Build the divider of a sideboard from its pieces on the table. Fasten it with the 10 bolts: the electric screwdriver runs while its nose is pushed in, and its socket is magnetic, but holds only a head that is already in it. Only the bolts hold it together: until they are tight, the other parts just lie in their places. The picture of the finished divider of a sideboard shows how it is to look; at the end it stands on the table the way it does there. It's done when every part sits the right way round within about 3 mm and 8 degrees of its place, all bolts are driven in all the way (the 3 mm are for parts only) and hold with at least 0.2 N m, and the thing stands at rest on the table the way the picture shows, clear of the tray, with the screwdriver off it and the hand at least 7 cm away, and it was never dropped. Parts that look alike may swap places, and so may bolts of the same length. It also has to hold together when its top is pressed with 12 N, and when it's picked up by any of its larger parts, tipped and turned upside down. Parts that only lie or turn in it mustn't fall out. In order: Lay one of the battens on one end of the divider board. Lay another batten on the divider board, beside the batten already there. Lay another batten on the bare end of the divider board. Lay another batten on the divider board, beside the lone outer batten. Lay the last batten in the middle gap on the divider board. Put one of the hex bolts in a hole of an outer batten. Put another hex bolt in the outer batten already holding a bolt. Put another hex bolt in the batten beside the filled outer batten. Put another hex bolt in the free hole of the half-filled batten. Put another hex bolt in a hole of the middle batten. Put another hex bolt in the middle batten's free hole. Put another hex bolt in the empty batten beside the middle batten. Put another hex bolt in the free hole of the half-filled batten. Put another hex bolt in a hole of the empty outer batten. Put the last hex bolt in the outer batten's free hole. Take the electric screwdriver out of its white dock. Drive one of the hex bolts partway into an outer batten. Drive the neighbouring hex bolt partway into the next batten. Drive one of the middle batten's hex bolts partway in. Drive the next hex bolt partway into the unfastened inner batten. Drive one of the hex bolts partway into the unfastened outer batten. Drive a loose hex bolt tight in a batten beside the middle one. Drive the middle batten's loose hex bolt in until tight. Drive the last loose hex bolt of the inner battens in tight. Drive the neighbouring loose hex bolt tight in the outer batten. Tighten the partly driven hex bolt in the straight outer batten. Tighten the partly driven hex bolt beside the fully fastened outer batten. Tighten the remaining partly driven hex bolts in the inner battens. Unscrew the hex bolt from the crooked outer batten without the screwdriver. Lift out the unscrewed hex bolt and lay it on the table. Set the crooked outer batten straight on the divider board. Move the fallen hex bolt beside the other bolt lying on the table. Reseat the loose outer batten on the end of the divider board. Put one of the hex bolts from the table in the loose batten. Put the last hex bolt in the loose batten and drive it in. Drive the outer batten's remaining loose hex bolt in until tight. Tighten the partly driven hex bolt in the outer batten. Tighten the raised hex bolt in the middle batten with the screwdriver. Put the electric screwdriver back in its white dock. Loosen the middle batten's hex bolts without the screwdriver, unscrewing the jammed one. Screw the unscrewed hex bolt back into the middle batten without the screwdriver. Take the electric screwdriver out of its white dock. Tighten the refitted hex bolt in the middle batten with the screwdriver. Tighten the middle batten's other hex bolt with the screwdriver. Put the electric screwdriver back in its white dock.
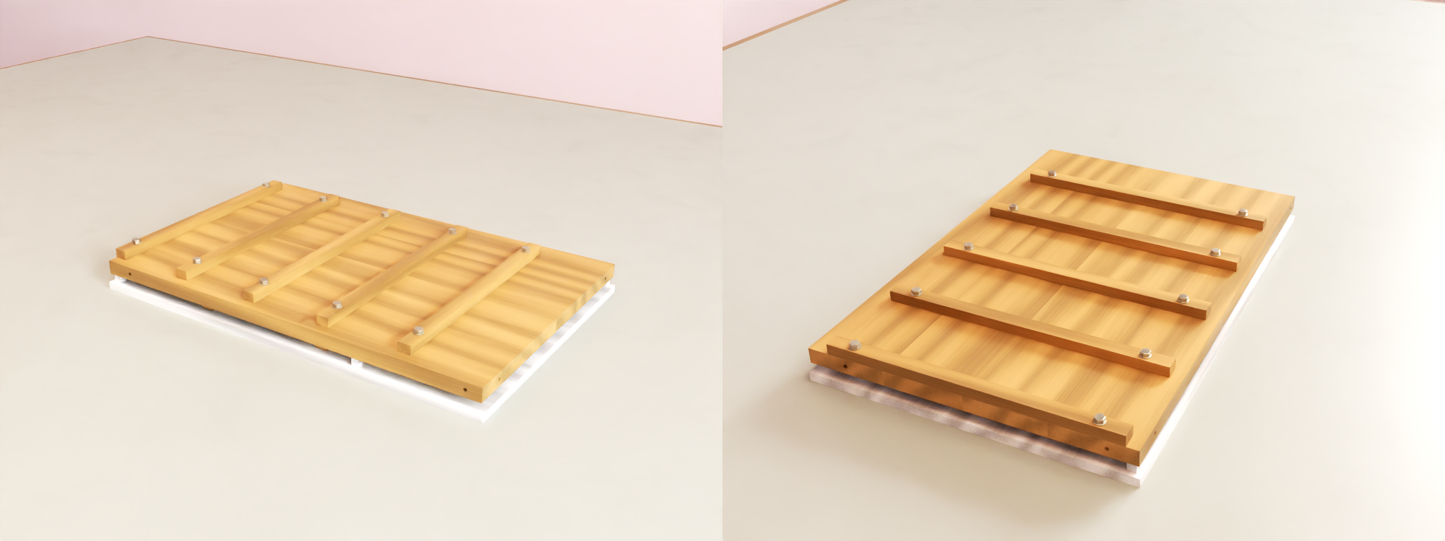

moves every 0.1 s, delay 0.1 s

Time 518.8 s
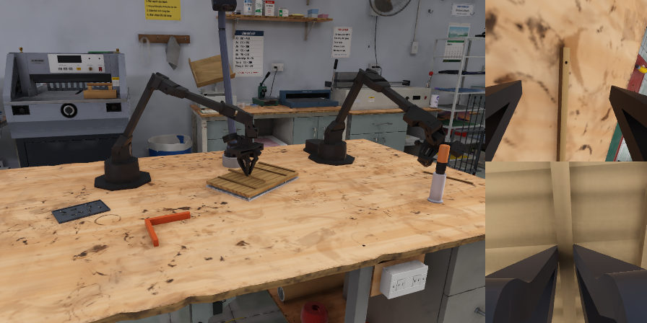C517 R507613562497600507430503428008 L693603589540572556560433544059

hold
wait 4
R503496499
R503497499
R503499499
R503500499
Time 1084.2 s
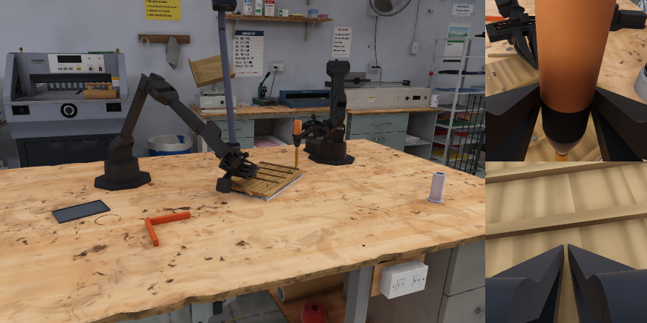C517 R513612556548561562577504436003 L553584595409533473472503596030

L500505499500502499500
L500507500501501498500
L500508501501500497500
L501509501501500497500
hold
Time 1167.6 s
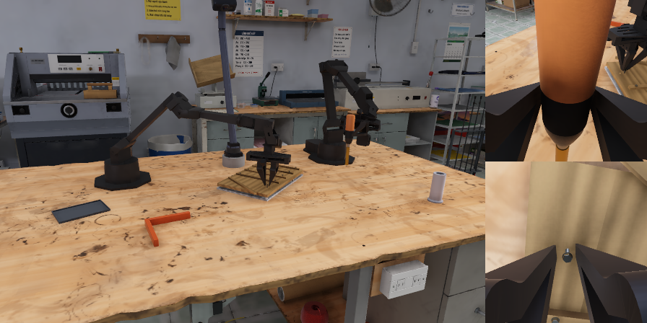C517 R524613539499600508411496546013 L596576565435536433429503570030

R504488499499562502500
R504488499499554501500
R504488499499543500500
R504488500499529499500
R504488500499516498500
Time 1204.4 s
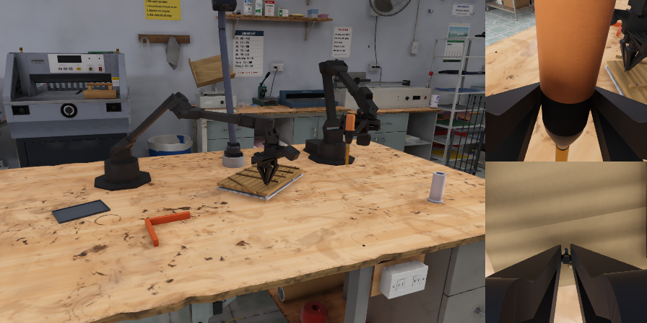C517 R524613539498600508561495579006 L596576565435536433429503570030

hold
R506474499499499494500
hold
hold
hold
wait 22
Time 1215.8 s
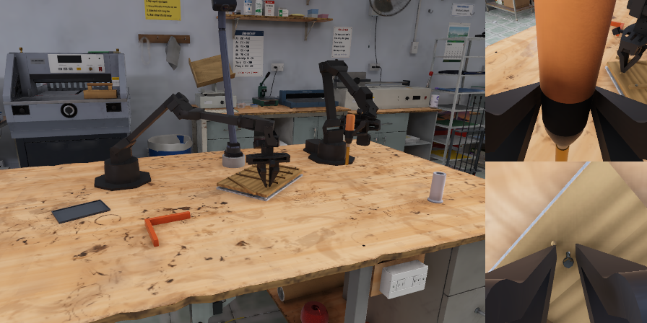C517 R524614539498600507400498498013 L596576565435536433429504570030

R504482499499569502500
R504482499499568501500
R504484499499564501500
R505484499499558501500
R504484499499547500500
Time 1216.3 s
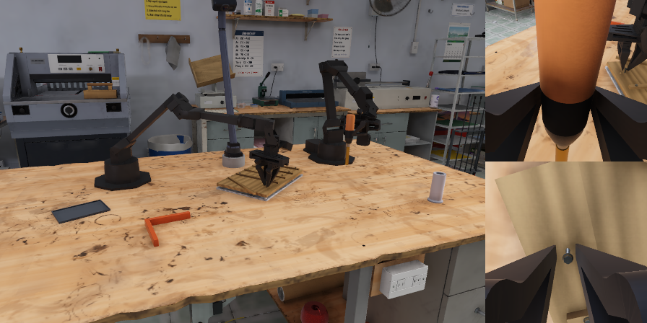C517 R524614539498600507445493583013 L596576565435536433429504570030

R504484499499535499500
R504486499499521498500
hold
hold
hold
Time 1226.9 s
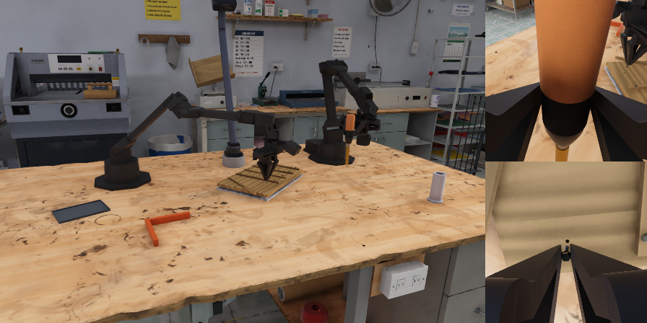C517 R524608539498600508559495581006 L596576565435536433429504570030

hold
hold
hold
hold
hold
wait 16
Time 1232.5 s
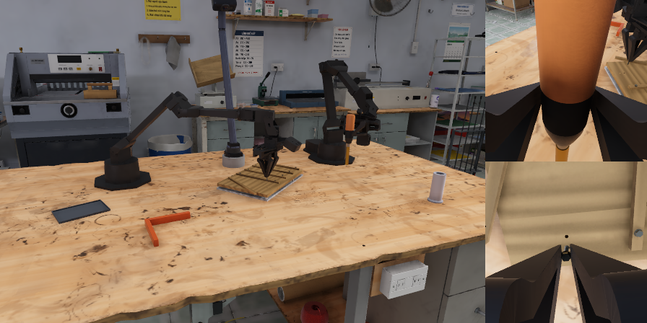C517 R524605539498600508558495581006 L596576565435536433429504570030

R463472491510512503500
R448480487514517506500
R438487486517520507500
R436490486518524507500
R436492488519526506500
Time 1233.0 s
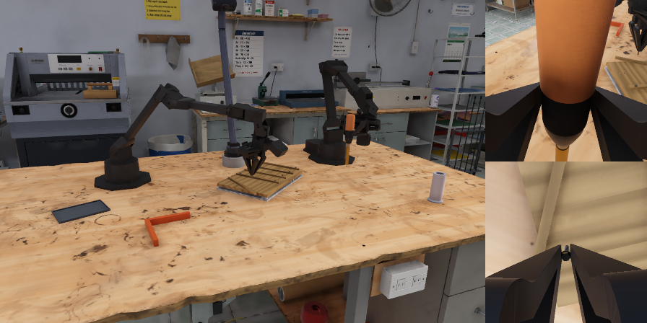C517 R506603536489596526573489567006 L596576565435536433429504570030

R436494489519528506500
R437495489519530505500
R437496488519533505500
R438496487518536505500
R438496486519539505500
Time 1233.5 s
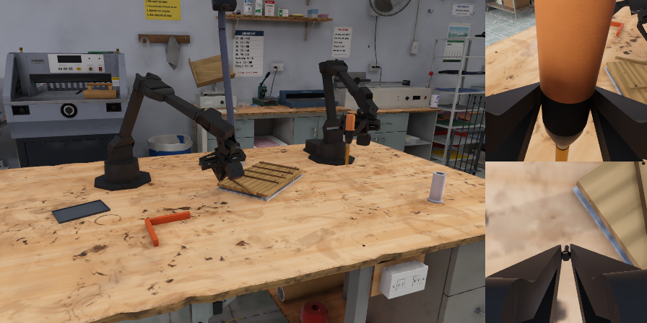C517 R482606532493585553593487534006 L596576565435536433429504570030

R439497486519541504500
R443499486518541503500
R449501487516539502500
R461506490513532502500
R475512494509521501500
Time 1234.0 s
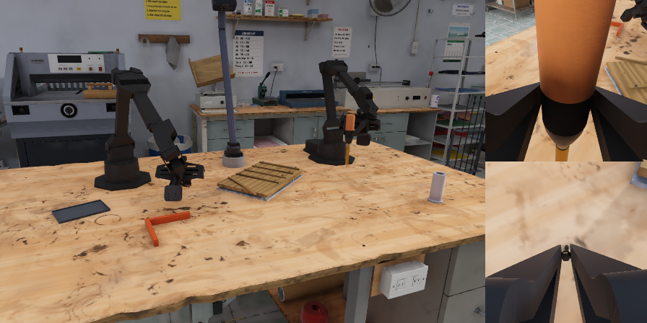C517 R457609527520568571597494477006 L596576565435536433429504570030

R489514497505511500500
R497515500
R500513501501502500500
R501509500
R501506500
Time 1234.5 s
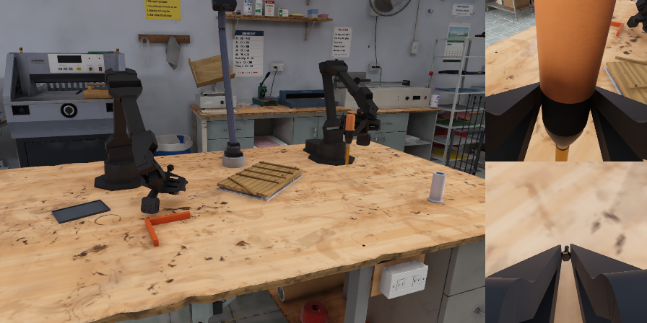C517 R451615525532562572592499460006 L596576565435536433429504570030

R501505500
hold
R501502499
hold
hold
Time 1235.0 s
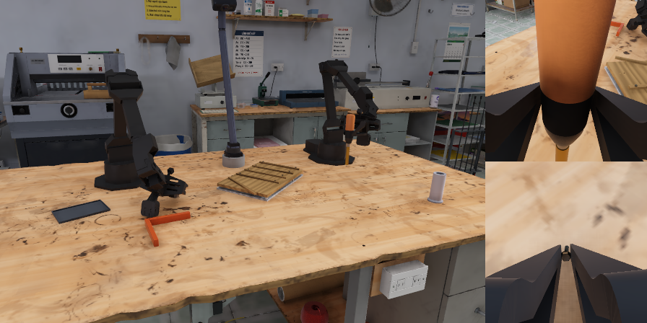C517 R451617525532562572591499459006 L596576565435536433429504570030

hold
R501499499
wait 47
R501499499499500499515
R501499499499500499507
hold
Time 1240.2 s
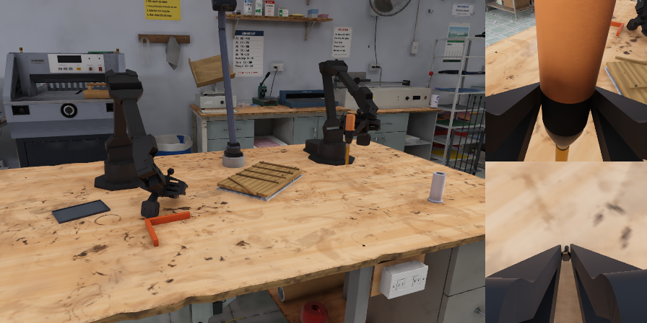C517 R451617525533562572591499459007 L596576565435536433429504570030

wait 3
R501498499
R501494497
R502489494498500499504
R501483491
R500477488497500498503
R499466487
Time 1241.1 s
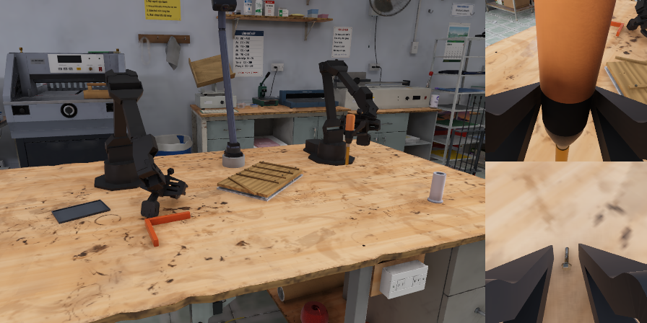C517 R451617525532561572591500459017 L596576565435536433429504570030

R499454488496498498506
R505449493493492499500
R513450500489482501505
R526464508485471505500
R537479514481462509504
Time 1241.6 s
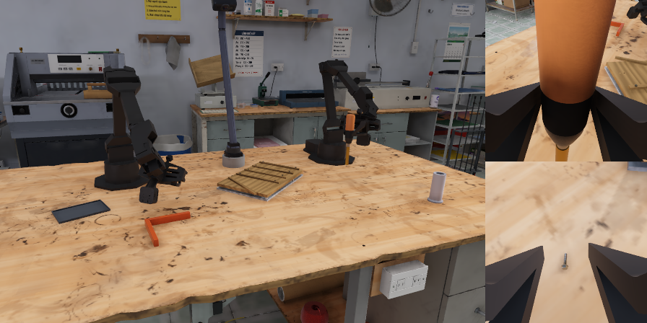C517 R451604522527564572594499465031 L596576565435536433429504570030

R545490516477458510500
R548496516475458511504
R549496515473460510500
R548495513473463509504
R549494511472467507500
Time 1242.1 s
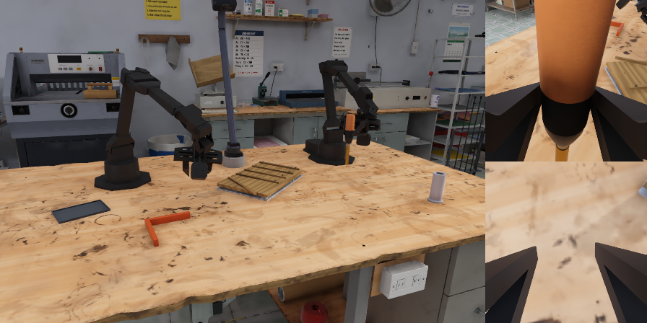C517 R467600529481583552598511517039 L596576565435536433429504570030

R549494510471470506504
R550493510471473505500
R551492511470475504505
R552492512470478503500
R552491512470480501504
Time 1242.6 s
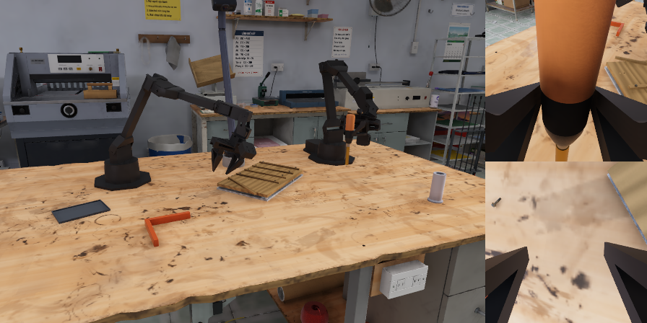C517 R485600534459591505581534548052 L596576565435536433429504570030

R553491513470483499500
R553490512470485497503
R552490513471488495500
R550489512472490493500
R540489510478493492500
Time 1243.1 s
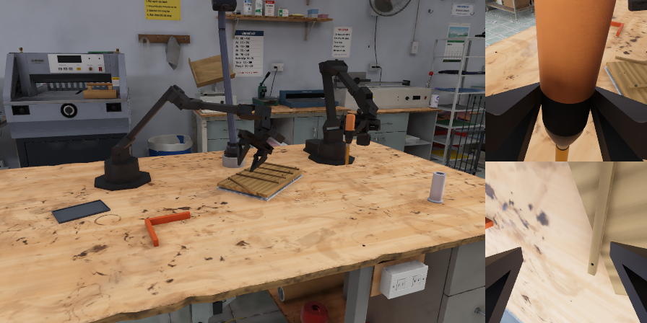C517 R506599540463583459569554548059 L596576565435536433429504570030

R528489506484496493500
R516489502
R508490499495500497504
hold
R503492499499500498497
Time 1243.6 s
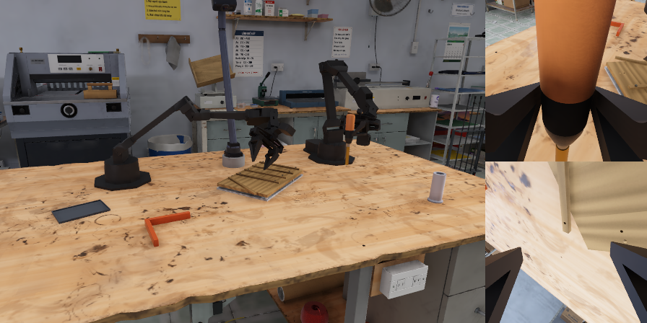C517 R516599543471575441569560541063 L596576565435536433429504570030

hold
R502492500
hold
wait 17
R502491500500500498503
R500487499501499497500
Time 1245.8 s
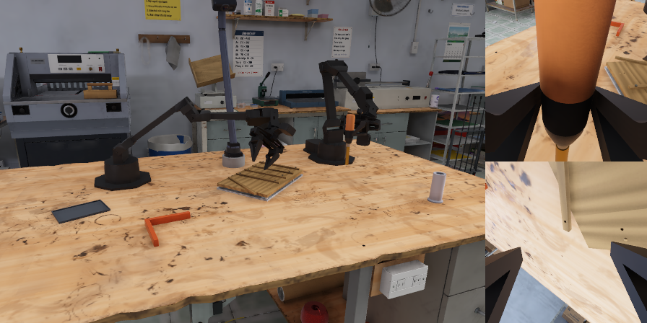C517 R517599543471575440569560540061 L596576565435536433429504570030

R498483498504499496488
R493486498512498494500
R487486497520498491481
R481491497528500486500
R478497498532503483489
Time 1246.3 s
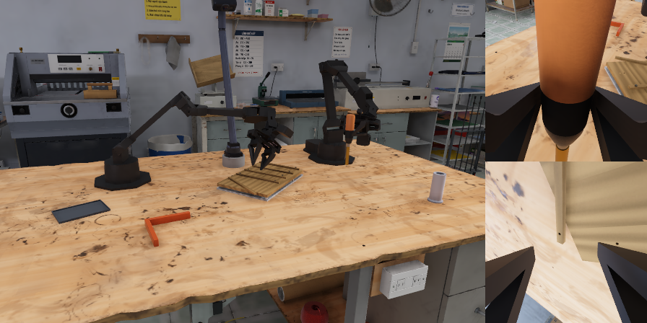C517 R514601543473583451569552550041 L596576565435536433429504570030

R477501499534508479500
R477502501534512477492
R480502501530515478500
R484503501525516480500
R490510501517513486500
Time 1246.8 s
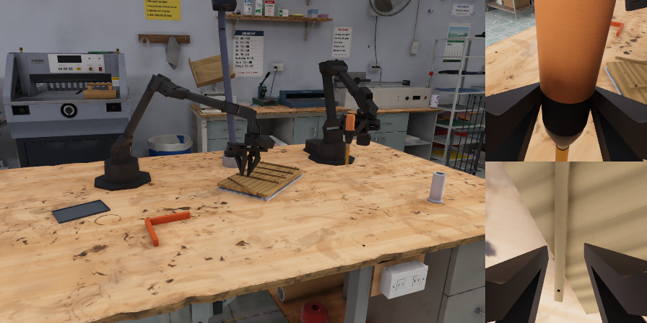C517 R504607543491599495584511554024 L596576565435536433429504570030

R495516502510509491500
R499514502
R502509502
R503504501
hold
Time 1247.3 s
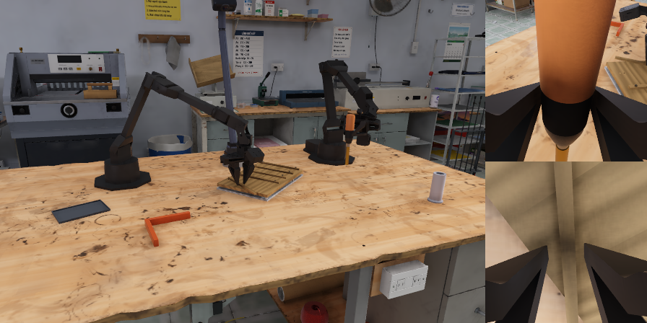C517 R501615543499600507589497545024 L596576565435536433429504570030

R502500500
R501498500500500499476
R501498500
hold
hold
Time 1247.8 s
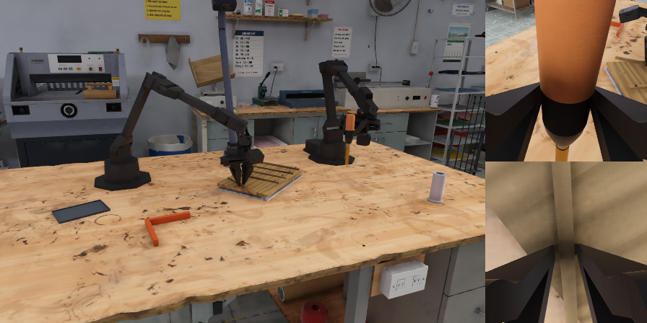C517 R502615543500600507589497545011 L596576565435536433429504570030

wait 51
R502495500
R504487499500500497500
R506477498499500496500
R506465498
R506455498499499495500
R510452499500496496500
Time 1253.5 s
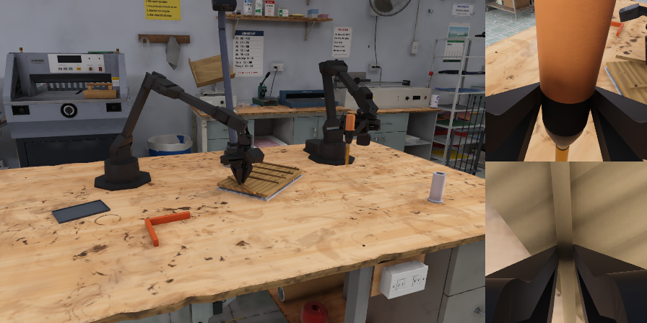C517 R501612543499600508589498545008 L596576565435536433429504570030

R515458501500491497500
R529469503500482498500
R543482504500474497500
R552495507499468497500
R553499507499467496500
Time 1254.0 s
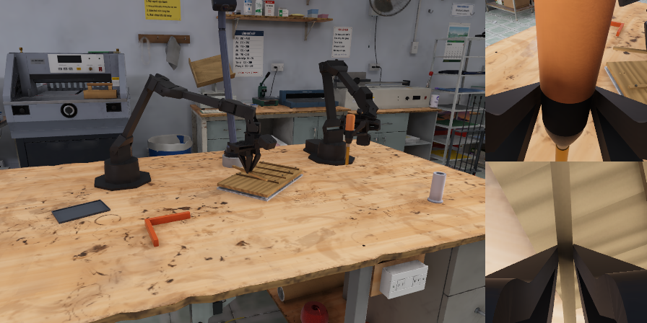C517 R510604543499600508577496563008 L596576565435536433429504570030

R543498505499475496500
R529496503499484496500
R516494501
hold
hold
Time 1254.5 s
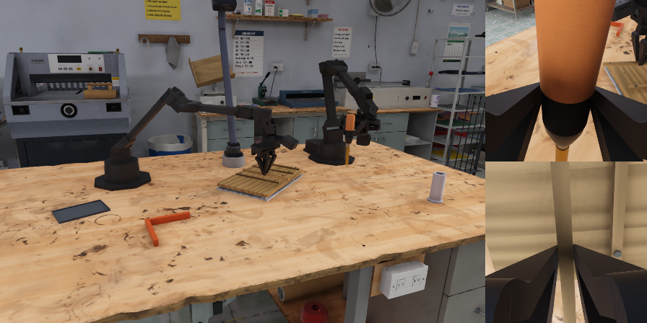C517 R523606545499600507557495582008 L596576565435536433429504570030

R504491500500499498500
hold
hold
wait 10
R501489501
R498484502499500496500
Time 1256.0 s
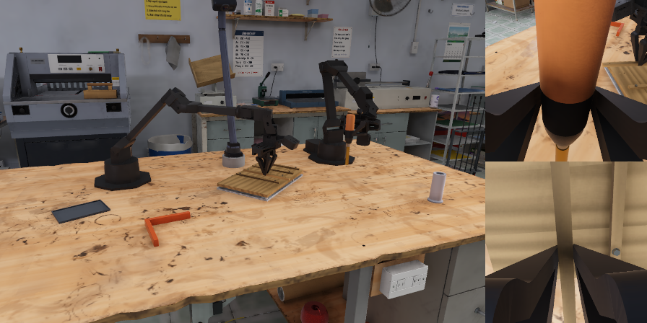C517 R523606545499600507556495582008 L596576565435536433429504570030

R489484505
R477485508499501496500
R471486511499501495500
R468492511
R473501510
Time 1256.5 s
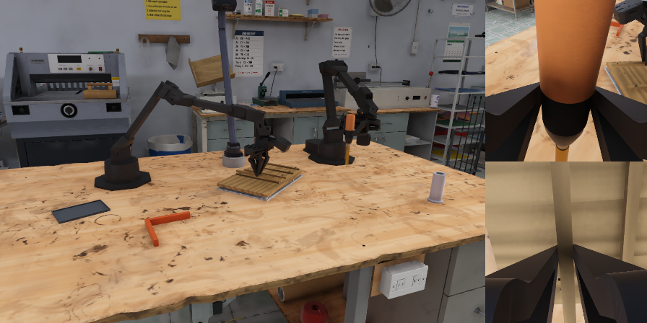C517 R514608548498600507557495582008 L596576565435536433429504570030

R481509507500501497500
R491509504500501498500
R498503503
R501496501
hold
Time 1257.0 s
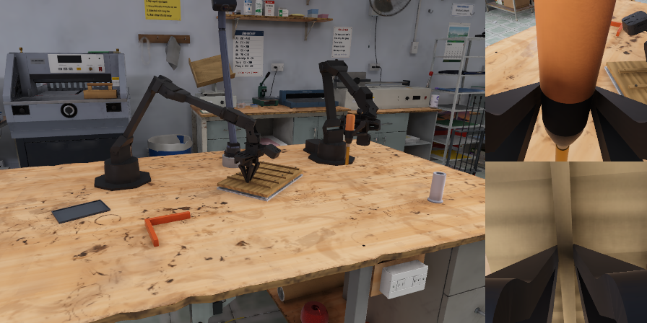C517 R508615549498600508558495581008 L596576565435536433429504570030

hold
R502491501
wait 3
R503489500499500497500
R504485500499499495500
R503489499499499496500
R500497499499500498500
R499501499500500500500
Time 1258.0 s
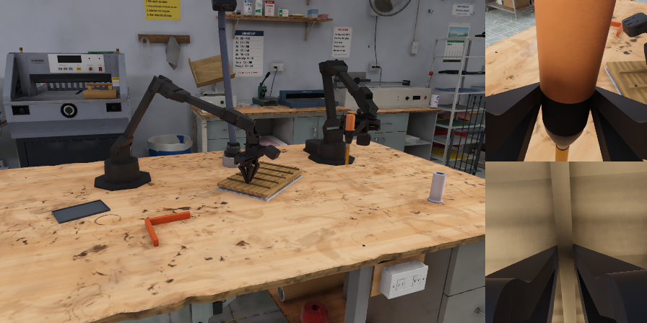C517 R508615549498600507558495582008 L596576565435536433429504570030

R498503499
R497503499500500501500
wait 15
R499500499500500500500
R500496498500500499514
hold
R501495499
hold
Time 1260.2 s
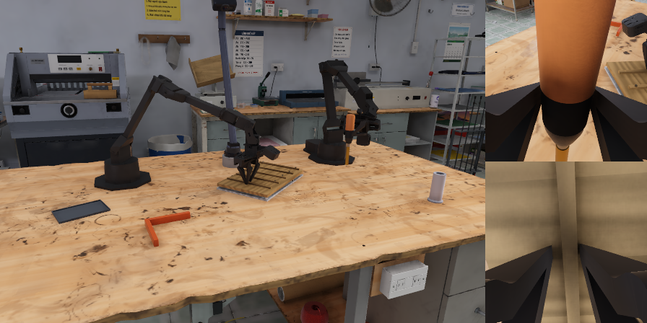C517 R508616548498600507557495582022 L596576565435536433429504570030

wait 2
R503493502
R506483501499500497505
R509470500499500494513
R515457496497500492500
R522445490495500489523
R532441483493500486500
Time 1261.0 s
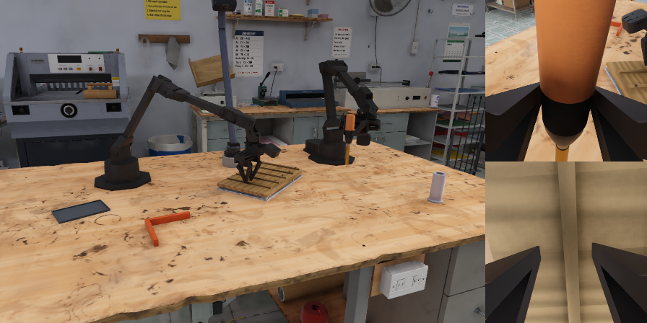C517 R509612548499600507557495582039 L596576565435536433429504570030

R538444477491500484518
R535452477491501485500
R528462480493501488500
R517476486495501492500
R510484492
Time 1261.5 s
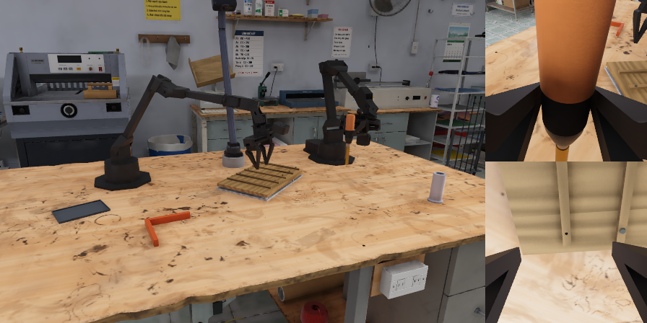C517 R521597541515599497557494582062 L596576565435536433429504570030

hold
hold
R504491497
hold
hold
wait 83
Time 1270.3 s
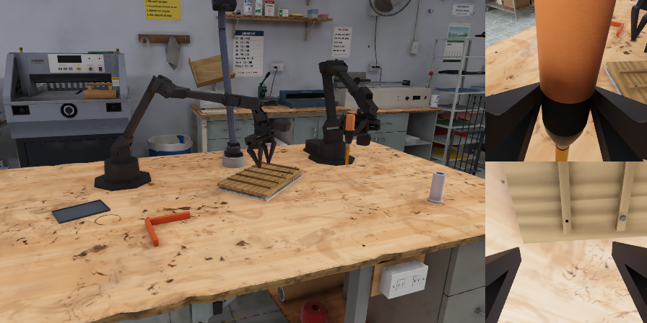C517 R522596540516599496557494582062 L596576565435536433429504570030

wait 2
R502491498
R501487501500503497500
R499483504501506497503
R496483509504515498500
R493483515507524499493
R490483520510533500500
R489483522511537500492
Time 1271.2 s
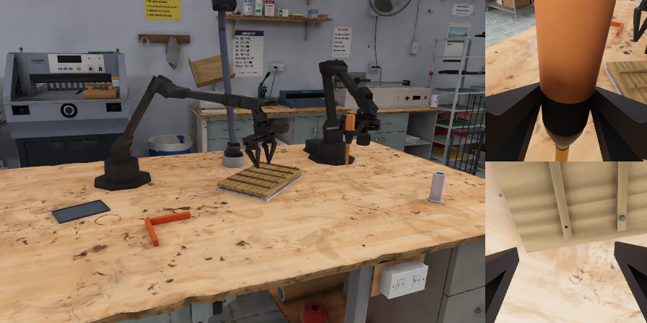C517 R520597542514599498572491569059 L596576565435536433429504570030

R488483522511539501500
R488484522510540502500
R489484523509540503500
R489485524509540504495
R489485524509540505500
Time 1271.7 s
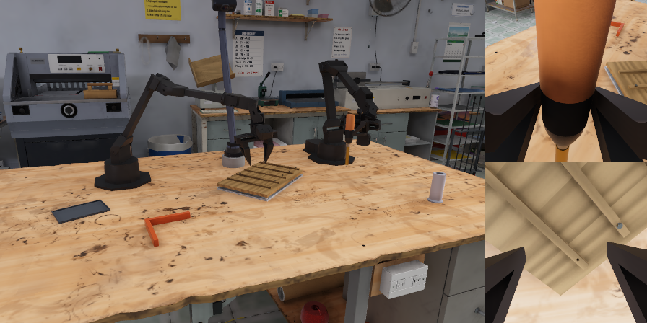C517 R516597550508600505597491521055 L596576565435536433429504570030

R488485523508540505500
R488486522507540506500
R488486522507540507496
R489486523506540508500
R489486523506539509500
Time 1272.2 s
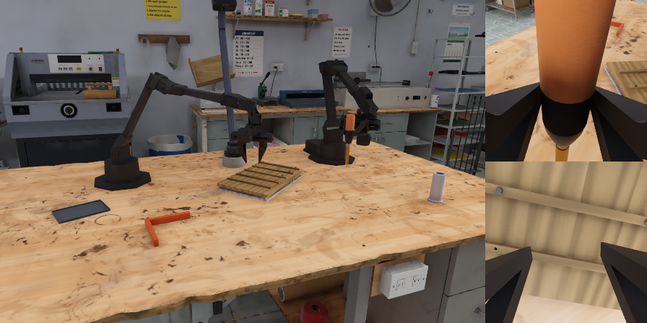C517 R511599558501599513592504462046 L596576565435536433429504570030

R488486522505539509500
R488486522504539510495
R488486522503539510500
R488487523503538511500
R488487523502538512500
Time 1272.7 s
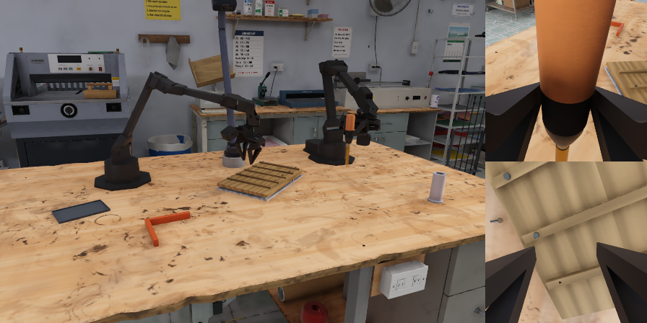C517 R506600566493597521553522418041 L596576565435536433429504570030

R488488523502538513496
R488493522501538515500
R488498522500538517500
R487498523499537518500
R487499523498537519495
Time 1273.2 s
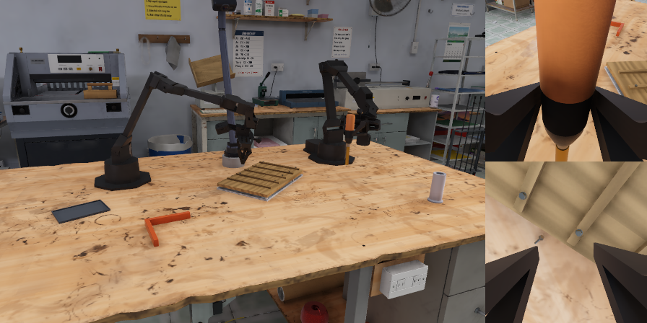C517 R501601575484594529488528405037 L596576565435536433429504570030

R487500523498536519500
R487500522497536519500
R487499520496534519500
R489499519496530518500
R491498515497522514500
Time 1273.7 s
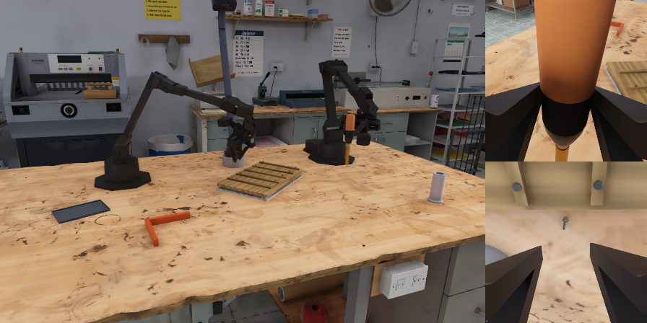C517 R496602582476591535439514422032 L596576565435536433429504570030

R494498511499514509503
hold
R498497504500503502495
hold
hold
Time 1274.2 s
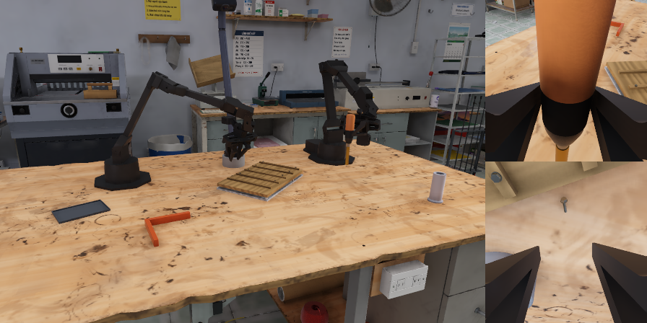C517 R494602586472588538423503436032 L596576565435536433429504570030

hold
hold
hold
hold
hold
hold
hold
R500497502
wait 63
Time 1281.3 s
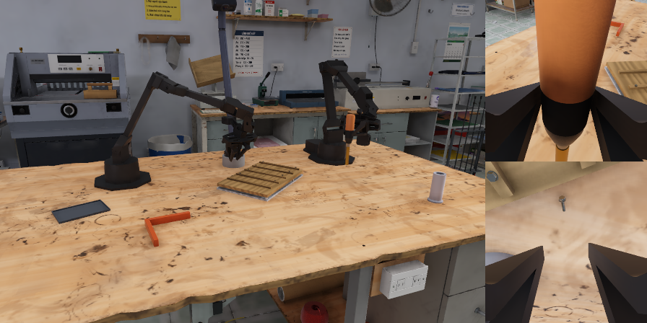C517 R493603586471588538423502437030 L596576565435536433429504570030

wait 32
R501497502
R502510501
R503525501500500498500
R503529501
hold
R502507501
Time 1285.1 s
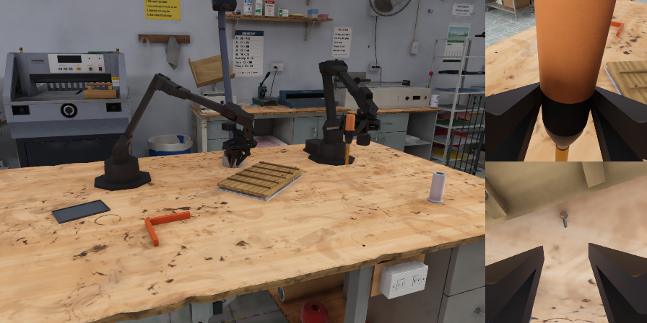C517 R494610586472588538422502437030 L596576565435536433429504570030

hold
hold
hold
hold
hold
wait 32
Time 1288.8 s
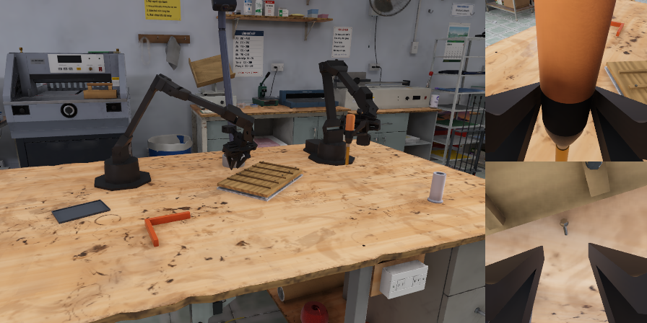C517 R494611586472588538422502437030 L596576565435536433429504570030

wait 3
R501497501500500498493
R501499501500499498500
R501503501500498498484
R501508502500496498500
R501514502500495499500
R501516503500495499500
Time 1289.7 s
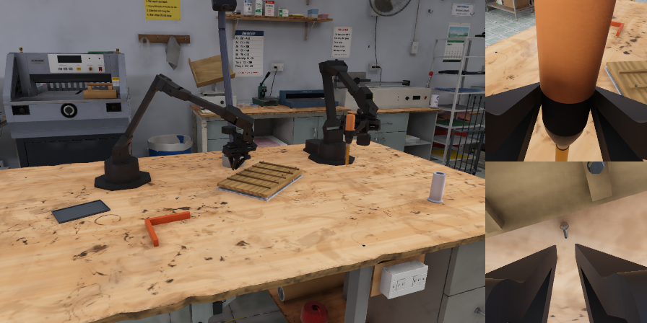C517 R494613586472588537423503436012 L596576565435536433429504570030

R501514503
R501510503
R501506502
R501504501
R500503499499500499500
